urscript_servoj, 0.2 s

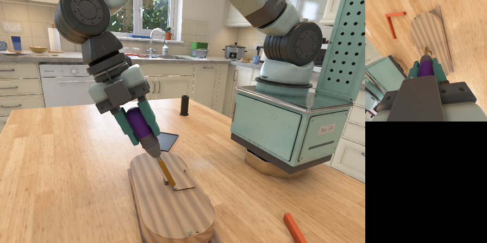R joints 13 52 25 85 -7 70 -58, 467 33 194, -42 17 -89, 83 -32 -45, 34. Camera 606 414 370, -47 -81 -35, -87 48 7
servoj([0.2317, 0.9058, 0.4409, 1.4803, -0.1269, 1.2291, -1.0152])
rq_move(162)

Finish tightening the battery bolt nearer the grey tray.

servoj([0.2301, 0.8916, 0.4361, 1.4930, -0.1230, 1.2263, -0.9961])
rq_move(255)
